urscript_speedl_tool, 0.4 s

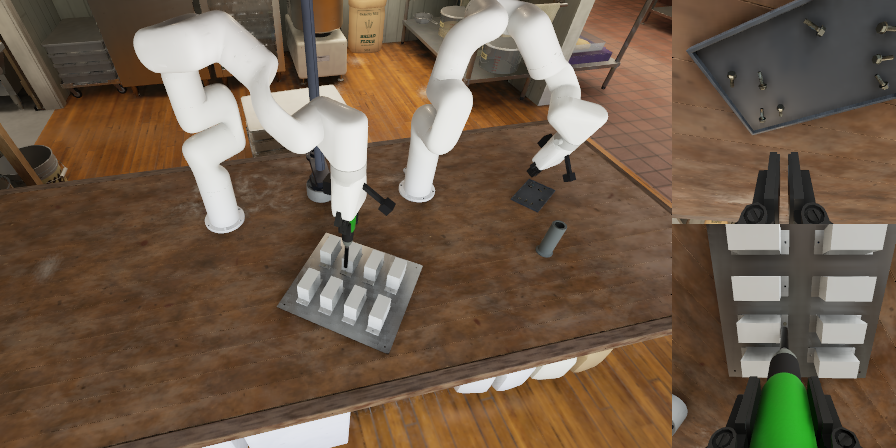R 30 641 642, 2 100 1, -42 2 -91, 34. L 683 787 1038, -15 94 29, -89 0 -45, 6. Camera 1624, 0 71 70, 100 0 0

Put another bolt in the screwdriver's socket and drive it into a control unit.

speedl(in_tool([0.000, 0.000, 0.000, 0.00, 0.00, 0.00]), a=5) # right
rq_move(255) # right
speedl(in_tool([0.004, -0.002, 0.015, 0.00, 0.00, 0.00]), a=5) # left
rq_move(230) # left
